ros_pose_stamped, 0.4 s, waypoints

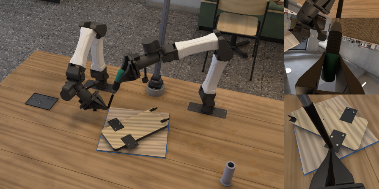R 319 -156 102, 12 76 -64, 99 -8 9, 1. L 288 -91 269, 60 -76 -24, 77 63 -5, 30. Camera 1355 363 1150, -73 -24 -64, -32 95 1
right_pose: {position: {x: 0.3186, y: -0.1558, z: 0.1019}, orientation: {x: -0.651, y: -0.630, z: -0.337, w: 0.256}}
right_gripper: {position: 0.0015}
left_pose: {position: {x: 0.2884, y: -0.0910, z: 0.2689}, orientation: {x: 0.323, y: 0.719, z: -0.282, w: 0.546}}
left_gripper: {position: 0.0299}

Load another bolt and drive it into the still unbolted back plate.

right_pose: {position: {x: 0.3208, y: -0.1565, z: 0.1027}, orientation: {x: -0.582, y: -0.708, z: -0.257, w: 0.306}}
right_gripper: {position: 0.0000}
left_pose: {position: {x: 0.2892, y: -0.0899, z: 0.2690}, orientation: {x: 0.434, y: 0.656, z: -0.326, w: 0.524}}
left_gripper: {position: 0.0199}
